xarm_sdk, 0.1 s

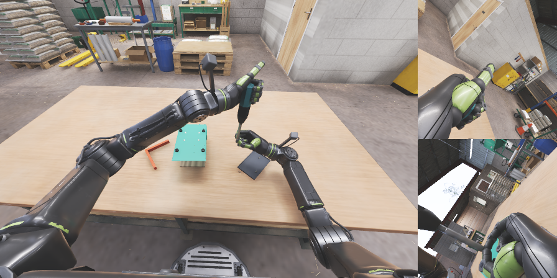R 494 -89 947, -35 91 23, 93 36 1, 0, tips 18 39 107, 20 50 107, 7 44 66, -10 42 60, -21 41 54. L 484 -160 1161, -13 -99 -6, -99 13 0, 0, tips 65 -96 79, 22 -36 71, 5 -35 72, -11 -34 72, -29 -48 79. Base. Head 2 47. Camera 103 2 1368, 68 2 -73, 3 -100 0
right.set_servo_cartesian([493.8, -89.1, 947.2, 1.7, -76.9, -70.8])
right.set_gripper_position(0)
right.move_thumb(18.0, 38.9, 106.5)
right.move_index(19.7, 50.2, 106.6)
right.move_middle(6.9, 44.2, 66.5)
right.move_ring(-9.7, 42.1, 59.5)
right.move_little(-21.1, 40.8, 53.8)
left.set_servo_cartesian([484.2, -160.2, 1160.8, 177.7, -86.4, -95.3])
left.set_gripper_position(0)
left.move_thumb(64.9, -95.8, 79.5)
left.move_index(21.7, -36.4, 70.5)
left.move_middle(4.7, -34.6, 72.2)
left.move_ring(-11.0, -33.6, 71.9)
left.move_little(-28.8, -47.8, 78.5)
base.move(0.0, 0.0, 0.0)
head.move(2.0, 46.9)

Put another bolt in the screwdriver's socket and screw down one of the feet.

right.set_servo_cartesian([493.9, -89.3, 947.3, 1.7, -76.9, -70.8])
right.move_thumb(17.8, 41.8, 104.6)
right.move_index(20.1, 48.7, 105.7)
right.move_middle(6.8, 44.3, 65.8)
right.move_little(-21.6, 40.7, 54.0)
left.set_servo_cartesian([483.4, -160.8, 1166.6, 177.2, -86.1, -94.7])
left.move_thumb(64.7, -95.9, 79.4)
left.move_index(21.7, -39.1, 64.5)
left.move_middle(5.0, -38.4, 65.3)
left.move_ring(-11.1, -35.1, 66.5)
left.move_little(-28.7, -47.0, 76.8)
base.move(0.0, 0.1, 0.0)
head.move(2.0, 47.0)
